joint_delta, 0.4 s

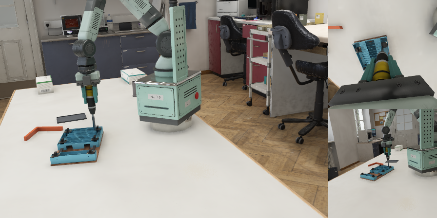R joints -27 32 26 127 -31 26 -44, 246 253 932, -1 0 -100, -84 -53 0, 34. Camera -783 1411 1347, 48 -83 -30, -87 -48 -6

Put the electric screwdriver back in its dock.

R503496503501502501497467
